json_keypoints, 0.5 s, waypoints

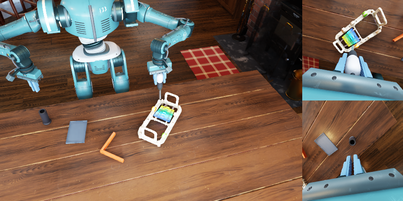R 330 -331 243, 0 0 -100, -56 -83 0, 8. L 446 277 266, 1 6 -100, 0 -100 -6, 34. Base. Camera 1309 -23 1074, -66 20 -72, 26 96 2
{"right": {"points": [329.5, -331.1, 363.4, 337.5, -319.3, 243.4, 321.7, -342.7, 243.4]}, "left": {"points": [444.5, 269.7, 385.7, 445.9, 250.4, 264.2, 445.9, 304.5, 267.7]}, "base": [0.0, 0.0, 0.000]}

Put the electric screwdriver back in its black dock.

{"right": {"points": [329.5, -331.3, 363.4, 337.8, -319.1, 243.4, 321.5, -343.2, 243.4]}, "left": {"points": [445.2, 276.9, 391.6, 445.3, 266.9, 271.6, 445.3, 286.9, 271.6]}, "base": [-0.1, -0.2, 0.000]}
